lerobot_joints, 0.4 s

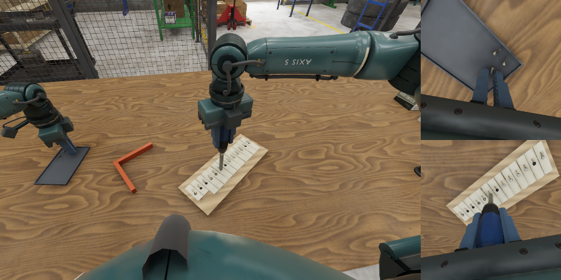R joints 99 33 -97 106 -83 86 -122, 424 -100 144, -1 0 -100, 25 -97 0, 28. L joints 85 41 -104 53 -83 74 122, 585 376 18, 0 0 -100, 94 34 0, 10. Torso joints 314. Base. Camera 109 -14 483, 68 -12 -72, -17 -99 0
{"right_j1.pos": 99.0, "right_j2.pos": 32.9, "right_j3.pos": -96.7, "right_j4.pos": 106.4, "right_j5.pos": -83.0, "right_j6.pos": 86.2, "right_j7.pos": -121.5, "right_grip.pos": 26, "left_j1.pos": 85.4, "left_j2.pos": 40.6, "left_j3.pos": -103.9, "left_j4.pos": 53.0, "left_j5.pos": -82.7, "left_j6.pos": 74.4, "left_j7.pos": 121.5, "left_grip.pos": 9, "t1.pos": 313.9, "forward.pos": 0.0, "left.pos": 0.0, "turn_left.pos": 0.0}

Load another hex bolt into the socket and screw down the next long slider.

{"right_j1.pos": 99.1, "right_j2.pos": 32.9, "right_j3.pos": -96.6, "right_j4.pos": 106.4, "right_j5.pos": -83.0, "right_j6.pos": 86.2, "right_j7.pos": -121.5, "right_grip.pos": 0, "left_j1.pos": 85.0, "left_j2.pos": 40.6, "left_j3.pos": -103.9, "left_j4.pos": 53.1, "left_j5.pos": -82.8, "left_j6.pos": 74.1, "left_j7.pos": 121.5, "left_grip.pos": 9, "t1.pos": 313.9, "forward.pos": 0.0, "left.pos": 0.1, "turn_left.pos": 0.0}
